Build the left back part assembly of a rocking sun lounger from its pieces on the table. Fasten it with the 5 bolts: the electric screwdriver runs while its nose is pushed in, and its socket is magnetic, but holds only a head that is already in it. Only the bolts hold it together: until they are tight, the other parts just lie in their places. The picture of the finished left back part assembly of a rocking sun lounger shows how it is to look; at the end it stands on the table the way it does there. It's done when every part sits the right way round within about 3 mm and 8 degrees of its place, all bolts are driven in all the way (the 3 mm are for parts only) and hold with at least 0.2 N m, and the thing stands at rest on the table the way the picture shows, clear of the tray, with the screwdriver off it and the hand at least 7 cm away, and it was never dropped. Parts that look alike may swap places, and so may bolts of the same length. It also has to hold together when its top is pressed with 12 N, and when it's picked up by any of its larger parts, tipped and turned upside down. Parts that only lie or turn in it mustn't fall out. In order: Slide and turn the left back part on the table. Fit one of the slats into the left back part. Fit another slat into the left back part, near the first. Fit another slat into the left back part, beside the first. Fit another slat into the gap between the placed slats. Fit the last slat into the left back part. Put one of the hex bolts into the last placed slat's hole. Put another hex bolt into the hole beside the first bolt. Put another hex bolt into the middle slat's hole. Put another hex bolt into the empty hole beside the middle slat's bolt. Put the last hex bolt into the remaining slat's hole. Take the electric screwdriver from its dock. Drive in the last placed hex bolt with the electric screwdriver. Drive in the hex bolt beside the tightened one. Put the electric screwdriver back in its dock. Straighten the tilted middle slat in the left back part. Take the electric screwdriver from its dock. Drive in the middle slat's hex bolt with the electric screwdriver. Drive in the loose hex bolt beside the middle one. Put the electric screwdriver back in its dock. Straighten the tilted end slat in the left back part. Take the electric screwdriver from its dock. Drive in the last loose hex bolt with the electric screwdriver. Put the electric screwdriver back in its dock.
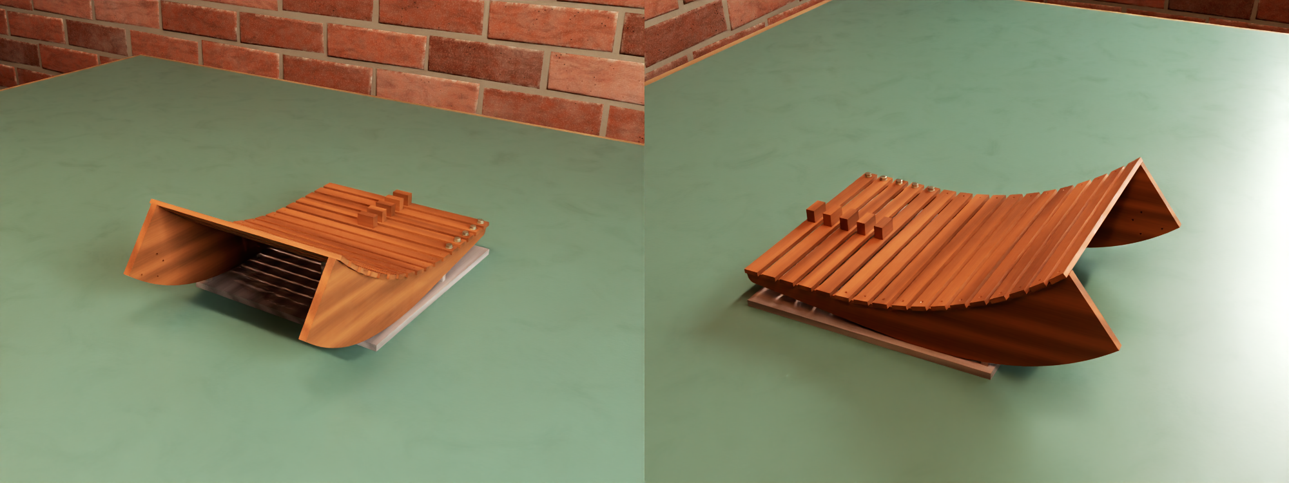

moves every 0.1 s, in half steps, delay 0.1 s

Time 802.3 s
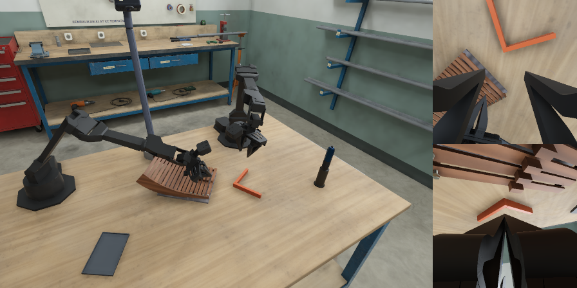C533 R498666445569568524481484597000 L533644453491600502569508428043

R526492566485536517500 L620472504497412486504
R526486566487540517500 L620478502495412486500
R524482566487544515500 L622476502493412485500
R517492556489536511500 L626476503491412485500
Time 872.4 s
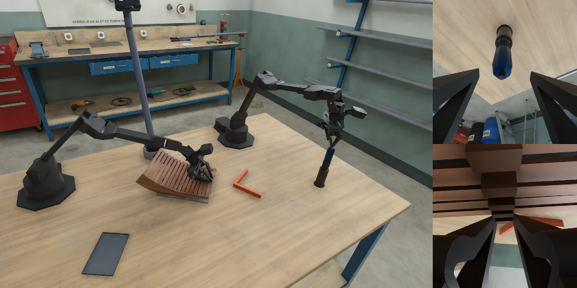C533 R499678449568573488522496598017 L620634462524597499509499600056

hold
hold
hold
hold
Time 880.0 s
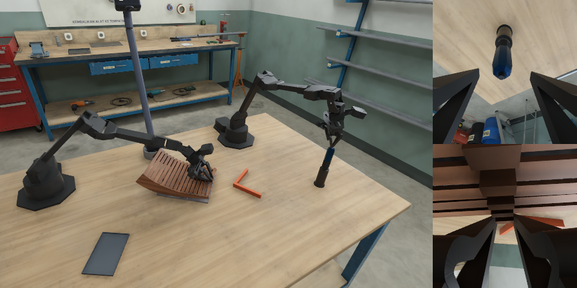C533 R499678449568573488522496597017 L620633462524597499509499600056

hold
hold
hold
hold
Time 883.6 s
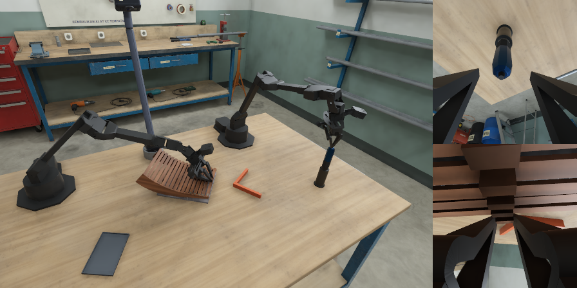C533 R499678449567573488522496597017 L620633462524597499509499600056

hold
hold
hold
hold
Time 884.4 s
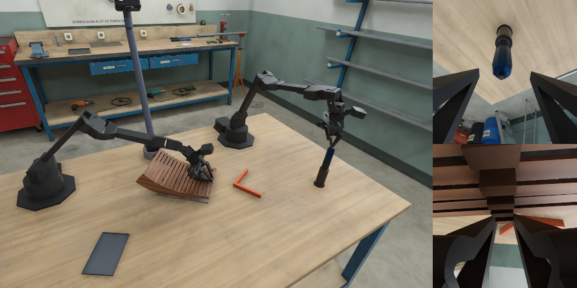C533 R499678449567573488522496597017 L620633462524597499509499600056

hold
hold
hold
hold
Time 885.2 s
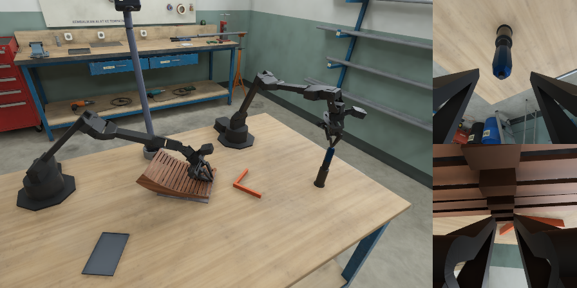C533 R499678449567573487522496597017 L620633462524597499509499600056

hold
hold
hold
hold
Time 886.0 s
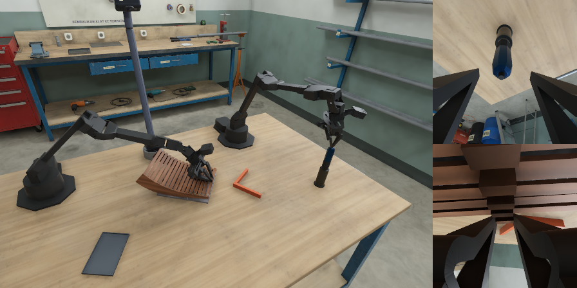C533 R499678449567573487522496597017 L620633462524597499509499600056

hold
hold
hold
hold
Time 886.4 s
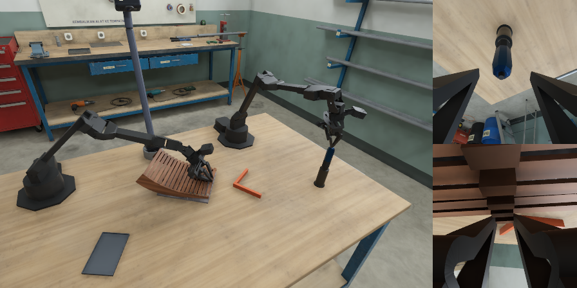C533 R499678449567573487522496597017 L620633462524597499509499600056

hold
hold
hold
hold
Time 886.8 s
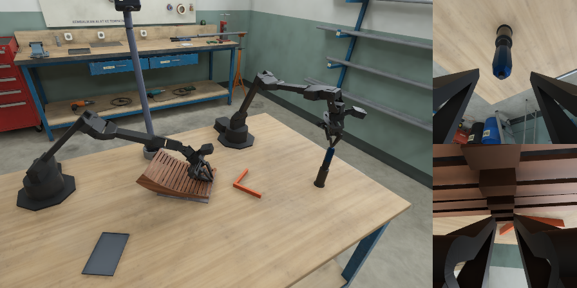C533 R499678449567573487522496597017 L620633462524597499509499600056

hold
hold
hold
hold
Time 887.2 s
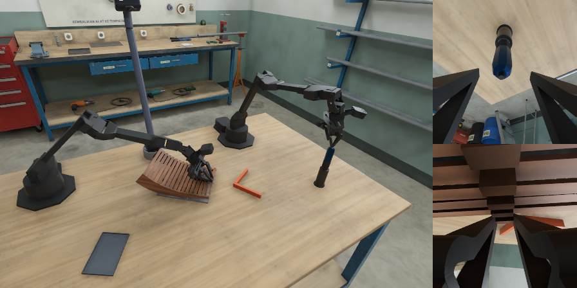C533 R499678449567573487522496597017 L620633462524597499509499600056

hold
hold
hold
hold
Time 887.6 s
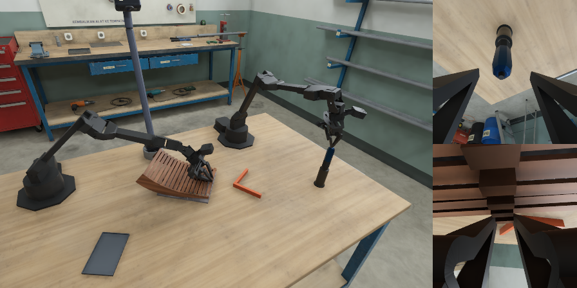C533 R499678449567573487522496597017 L620633462524597499509499600056

hold
hold
hold
R511470507
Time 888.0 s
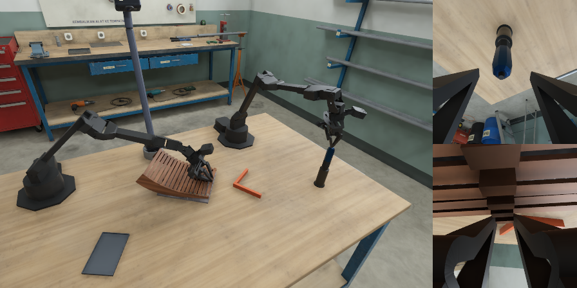C533 R499678449567573487522496597017 L620633462524597499509499600056

R510466501501500492500
R510462495
R511462493
hold
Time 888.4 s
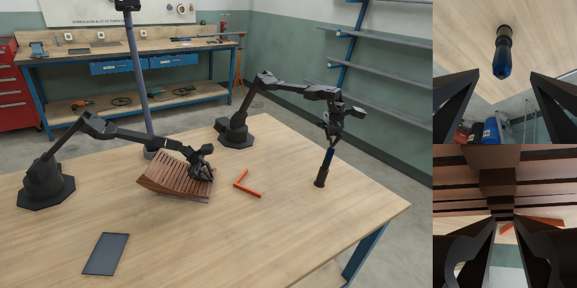C533 R500678449567573487522496597017 L620633462524597499509499600056

hold
hold
hold
hold
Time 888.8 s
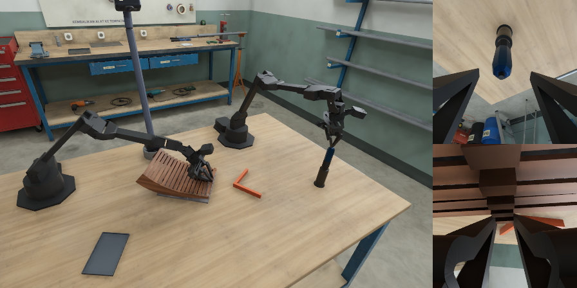C533 R500678449567573488522496597017 L620633462524597499509499600056

hold
hold
hold
hold
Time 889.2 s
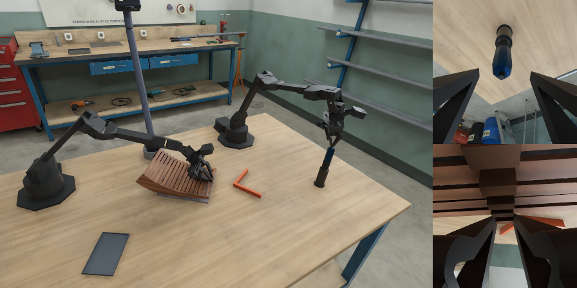C533 R500678449567573488522496597017 L620633462524597499509499600056

R513462491501502492500
hold
hold
hold
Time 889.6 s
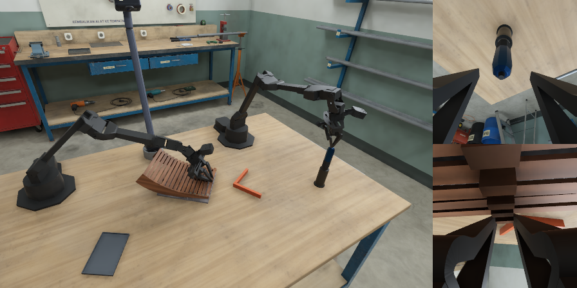C533 R500678449567573488522496597017 L620633462524597499509499600056

hold
hold
hold
hold
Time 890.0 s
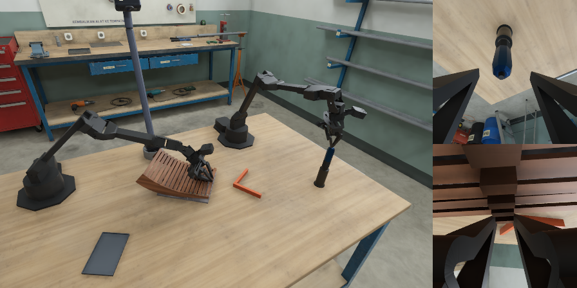C533 R500678449567573487522496597017 L620633462524597499509499600056

hold
hold
R512462495
R512462499501500492500
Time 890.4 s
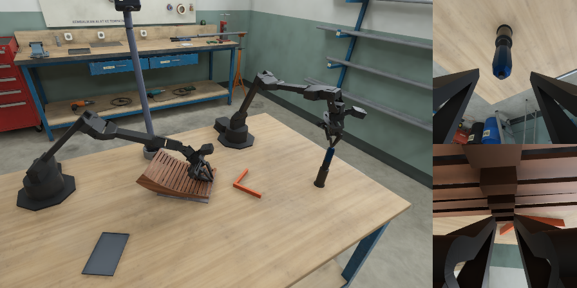C533 R500678449567573487522496597017 L620633462524597499509499600056

R512462501
hold
hold
hold
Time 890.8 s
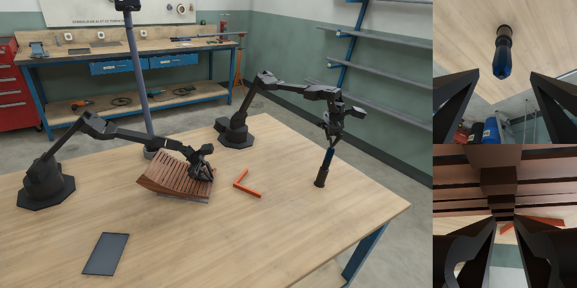C533 R500678449567573487522496597017 L620633462524597499509499600056

hold
hold
hold
hold
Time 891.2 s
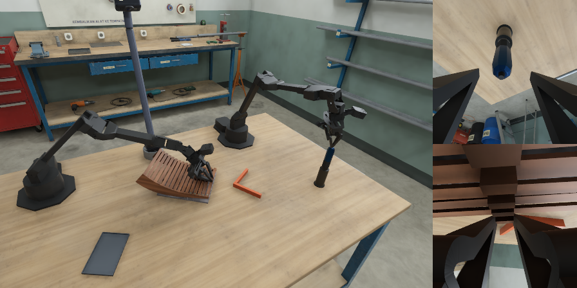C533 R500678449567573487522496597017 L620633462524597499509499600056

hold
hold
hold
hold
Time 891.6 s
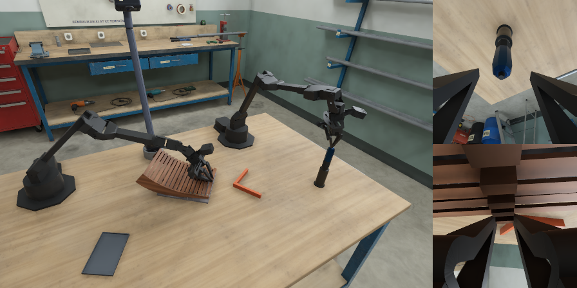C533 R500678449567573487522496597017 L620633462524597499509499600056

hold
hold
hold
hold
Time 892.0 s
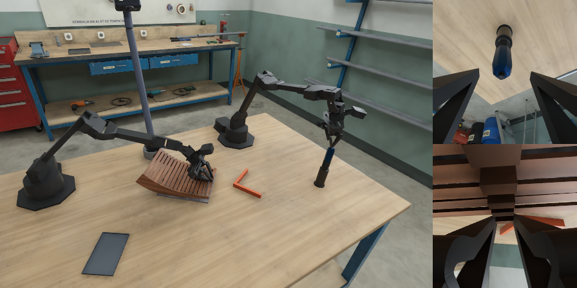C533 R500678449567573487522496597017 L620633462524597499509499600056

hold
hold
hold
hold
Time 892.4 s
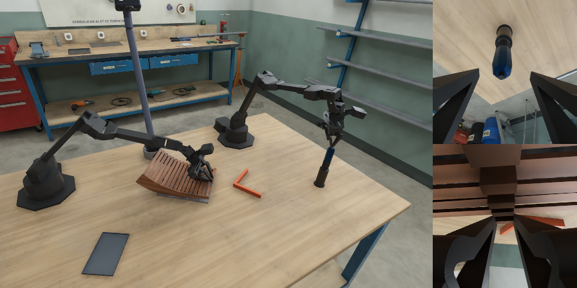C533 R500678449567573487522496597017 L620633462524597499509499600056

hold
hold
hold
hold
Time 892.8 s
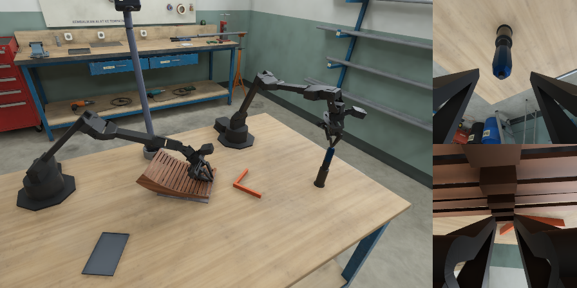C533 R500678449567573487522496597017 L620633462524597499509499600056

hold
hold
hold
hold
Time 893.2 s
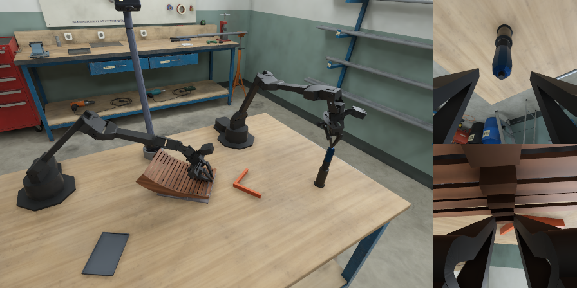C533 R500678449567573487522496597017 L620633462524597499509499600056

hold
hold
hold
hold
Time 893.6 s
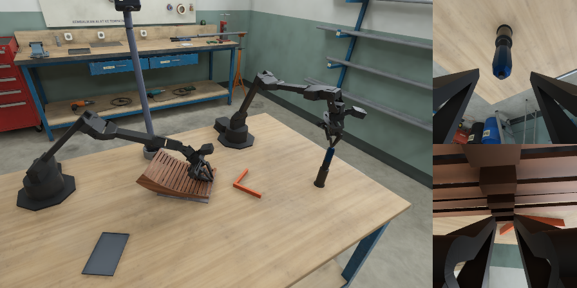C533 R500678449567573487522496597017 L620633462524597499509499600056

hold
hold
hold
hold
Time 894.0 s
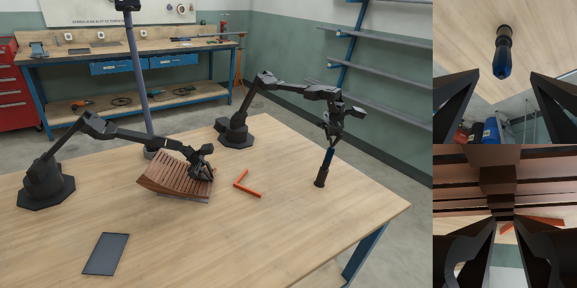C533 R500678449567573487522496597017 L620633462524597499509499600056

hold
hold
hold
hold
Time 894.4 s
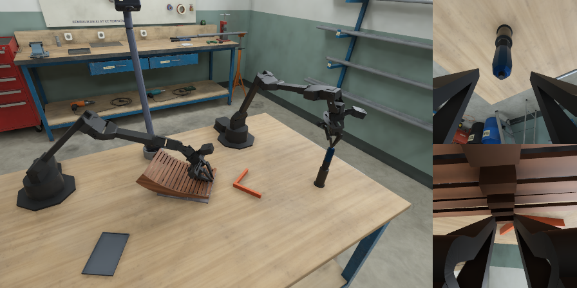C533 R500678449567573487522496597017 L620633462524597499509499600056

hold
hold
hold
hold
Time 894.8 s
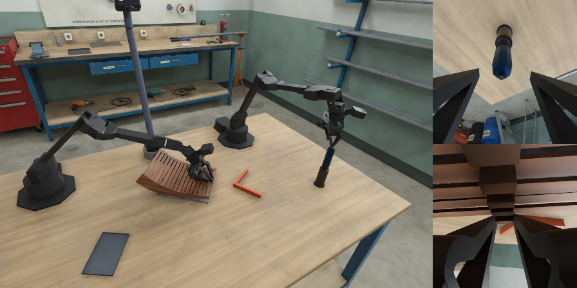C533 R500678449567573487522496597017 L620633462524597499509499600056

hold
hold
hold
hold
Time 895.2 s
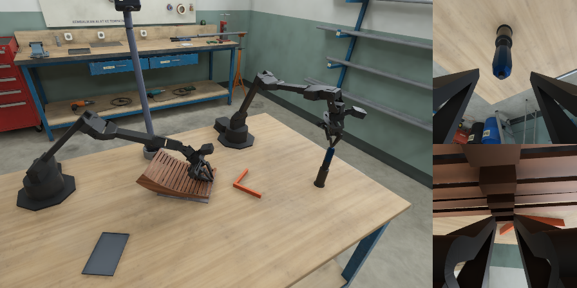C533 R500678449567573487522496597017 L620633462524597499509499600056

hold
hold
hold
hold
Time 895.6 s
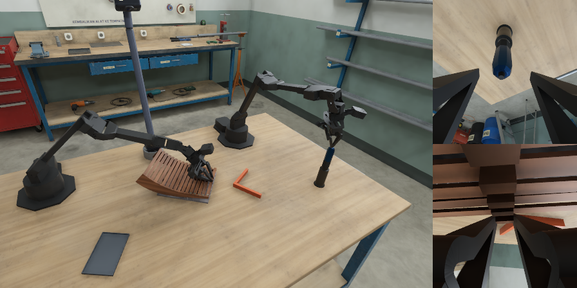C533 R500678449567573487522496597017 L620633462524597499509499600056

hold
hold
hold
hold
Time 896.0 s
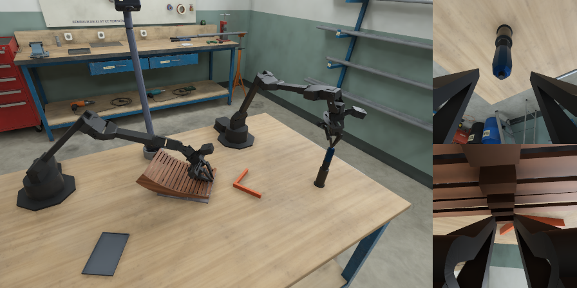C533 R500678449567573487522496597017 L620633462524597499509499600056

hold
hold
hold
hold
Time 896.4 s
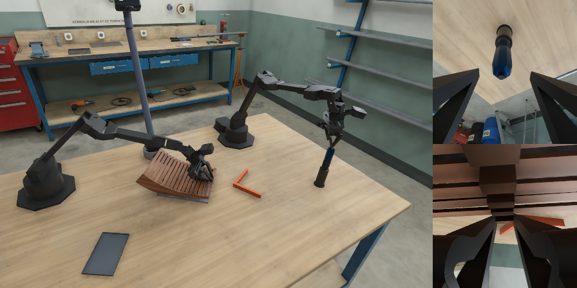C533 R500678449567573487522496597017 L620633462524597499509499600056

hold
hold
hold
hold
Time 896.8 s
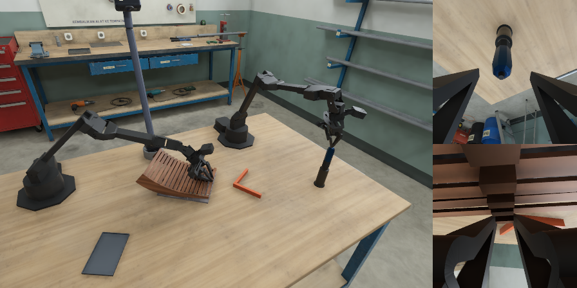C533 R500678449567573487522496597017 L620633462524597499509499600056

hold
hold
hold
hold
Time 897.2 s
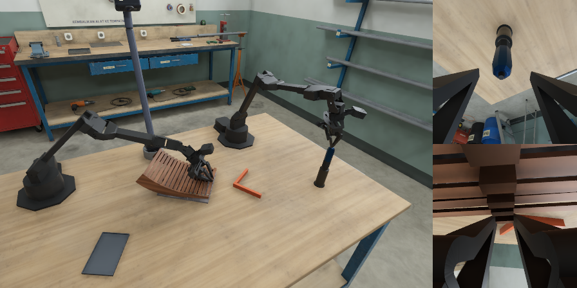C533 R500678449567573487522496597017 L620633462524597499509499600056

hold
hold
hold
hold
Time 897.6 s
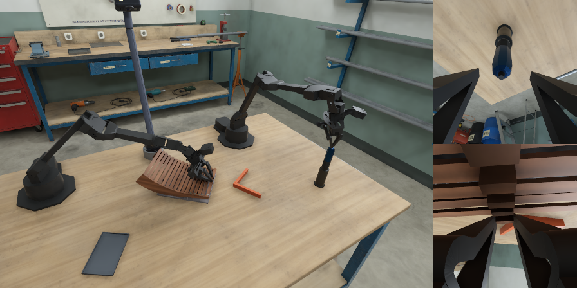C533 R500678449567573487522496597017 L620633462524597499509499600056

hold
hold
hold
hold
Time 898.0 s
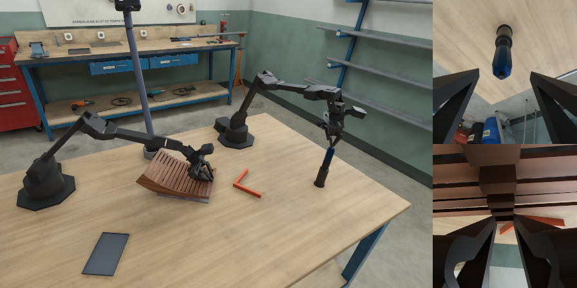C533 R500678449567573487522496597017 L620633462524597499509499600056

hold
hold
hold
hold
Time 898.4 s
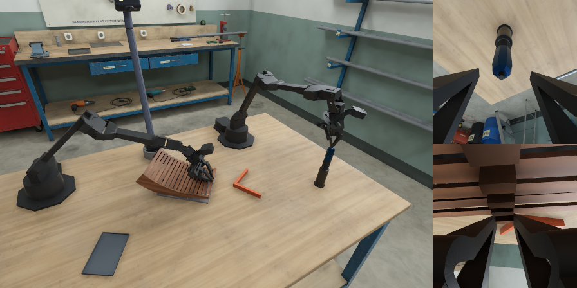C533 R500678449567573487522496597017 L620633462524597499509499600056

hold
hold
hold
hold
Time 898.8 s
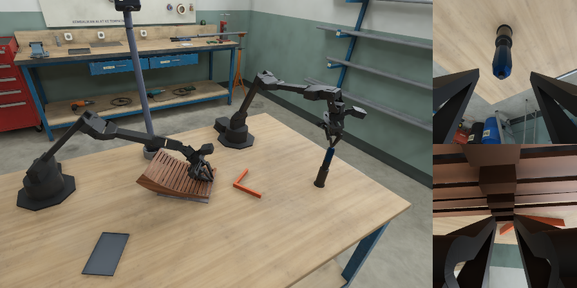C533 R500678449567573487522496597017 L620633462524597499509499600056

hold
hold
hold
hold
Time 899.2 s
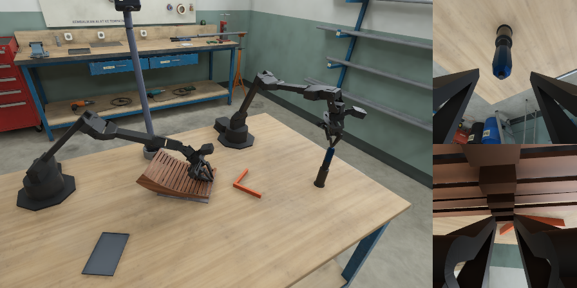C533 R500678449567573487522496597017 L620633462524597499509499600056

hold
hold
hold
hold
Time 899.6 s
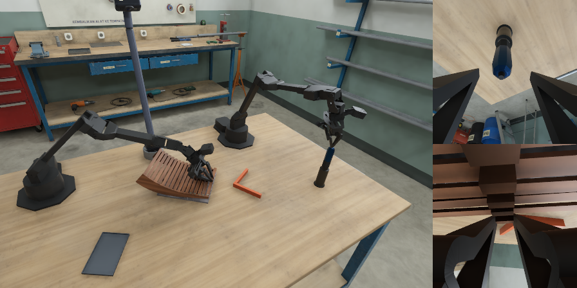C533 R500678449567573487522496597017 L620633462524597499509499600056

hold
hold
hold
hold
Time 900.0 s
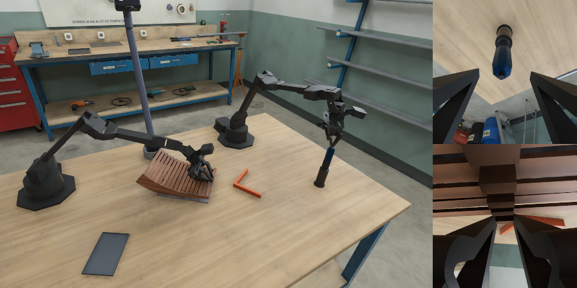C533 R500678449567573487522496597017 L620633462524597499509499600056

hold
hold
hold
hold
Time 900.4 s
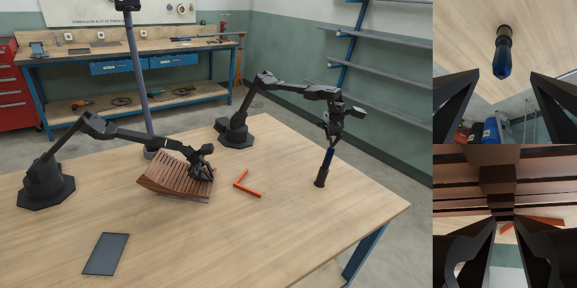C533 R500678449567573487522496597017 L620633462524597499509499600056

hold
L500480500
L504500498496500498500
L506522499498500500500
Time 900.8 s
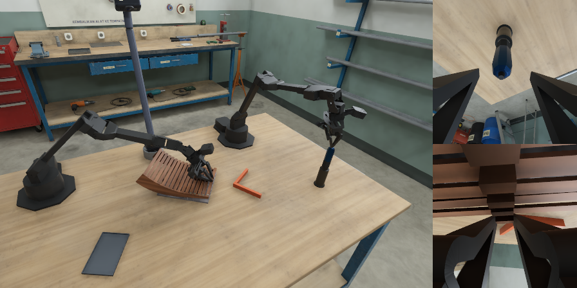C533 R500678449567573487523496597017 L620633462524597499509499600056

L510540497
L512550499
L514550499
L516548501498498500500
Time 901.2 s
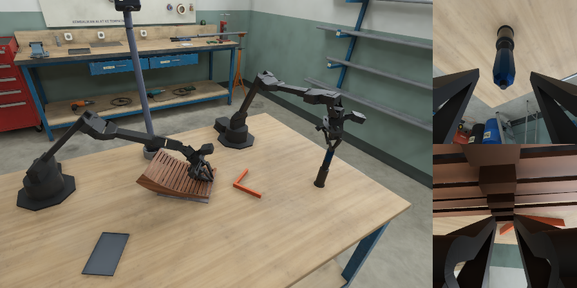C533 R500678449567573487523496597017 L621641461523597499510499600056

L516542499
R510462501 L516538499
L512522499
hold
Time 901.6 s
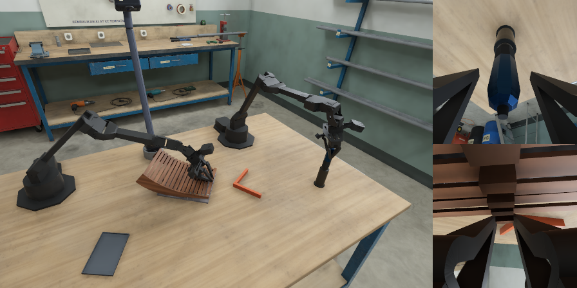C533 R500678449567573487523496597017 L623649461523597499510499600056

hold
hold
L504492502498498498460
L504492502498498498460
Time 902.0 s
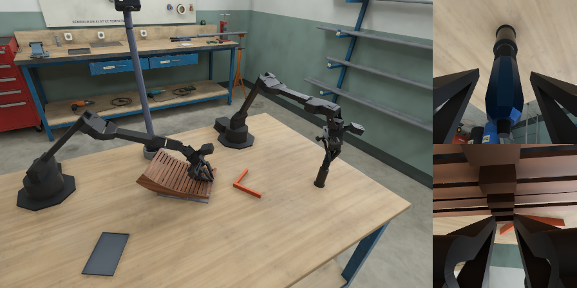C533 R500678449567573487523496597017 L623650461523597499510499600056

L504492502498498498460
L504490502498498498460
hold
hold
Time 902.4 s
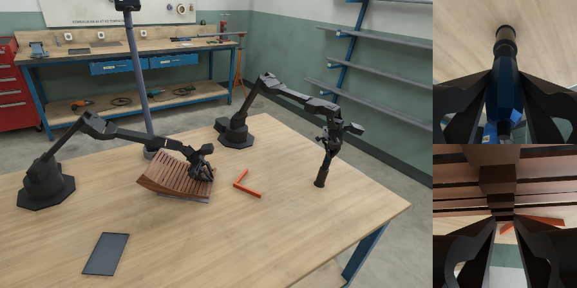C533 R500678449567573487523496597017 L623650461523597499509499600028

hold
hold
hold
hold
